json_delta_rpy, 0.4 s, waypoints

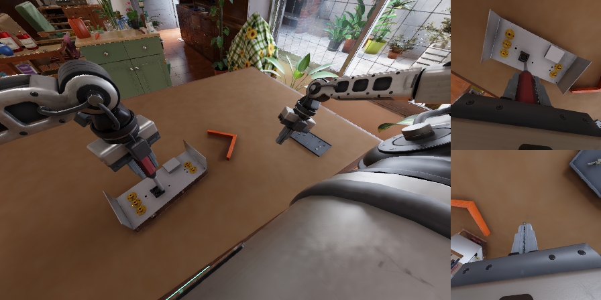R 329 -444 56, 8 39 -92, -58 -73 -37, 2. L 385 9 166, 0 1 -100, 41 -91 -1, 28. Base. Head -33 50. Camera 104 -42 482, 54 -35 -76, -55 -84 0

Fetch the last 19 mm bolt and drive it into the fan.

{"right": {"position": {"x": 9.7, "y": 103.4, "z": 8.9}, "rotation": {"roll": 7.6, "pitch": -25.8, "yaw": 30.2}, "grip": 0.00}, "left": {"position": {"x": 0.6, "y": 0.0, "z": -4.4}, "rotation": {"roll": -0.3, "pitch": -0.1, "yaw": 0.0}, "grip": 0.00}, "head": {"pan": 0.1, "tilt": -0.1}}
